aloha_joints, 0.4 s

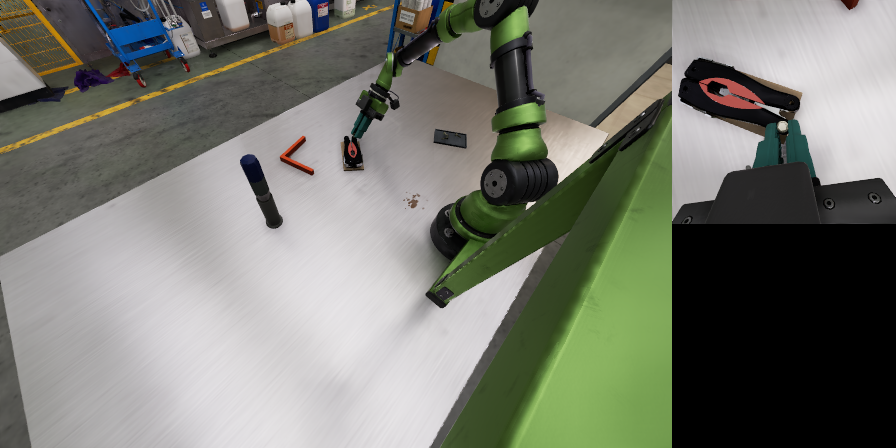R joints 36 47 18 86 4 67 -134, 469 -87 39, 10 53 -84, 98 -19 0, 11. Camera 29 451 532, 38 -38 -84, -70 -71 0
[0.636, 0.825, 0.312, 1.509, 0.069, 1.163, -2.340, 0.11]

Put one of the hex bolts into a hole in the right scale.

[0.636, 0.827, 0.311, 1.508, 0.069, 1.163, -2.340, 0.27]
